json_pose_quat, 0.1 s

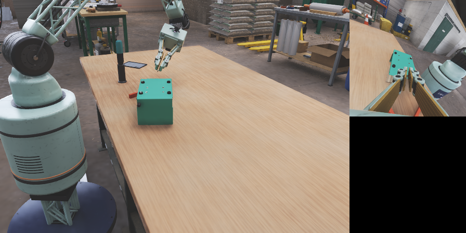R 258 -455 176, -88 23 -41, 9 94 32, 5. Base. Camera -928 -573 538, 89 4 -46, 4 -100 0
{"arm": {"position": [0.258, -0.455, 0.176], "rotation": [0.519, 0.046, -0.838, -0.165], "gripper": 0.005}, "base": [0.000, 0.000, 0.000]}

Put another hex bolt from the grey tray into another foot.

{"arm": {"position": [0.221, -0.469, 0.183], "rotation": [0.564, -0.022, -0.808, -0.168], "gripper": 0.007}}
